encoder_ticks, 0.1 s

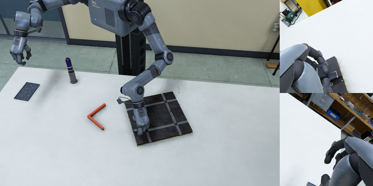R joints 49 60 -41 116 56 -74 40, 609 -150 274, 0 1 -100, 95 32 0, 12, tips 17 27 107, 26 66 109, 6 44 74, -13 40 67. L joints -7 36 2 103 5 -77 69, 481 515 47, 5 -5 -100, -48 -88 2, 0, tips 17 -34 108, 25 -57 109, 6 -44 69, -13 -41 61. Torso joints 656. Base. Camera 1050 944 1087, -55 -41 -73, -59 81 0
2603,2732,1582,3362,2683,1211,2505,12,17,27,107,26,66,109,6,44,74,-13,40,67,1964,2463,2069,3222,2105,1175,2836,0,17,-34,108,25,-57,109,6,-44,69,-13,-41,61,656,0,0,2048

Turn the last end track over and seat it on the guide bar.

2603,2732,1582,3362,2684,1211,2505,12,17,26,107,26,66,109,6,44,74,-13,40,66,1963,2459,2065,3213,2099,1186,2839,0,17,-36,107,25,-55,107,6,-44,69,-13,-41,62,656,0,0,2048
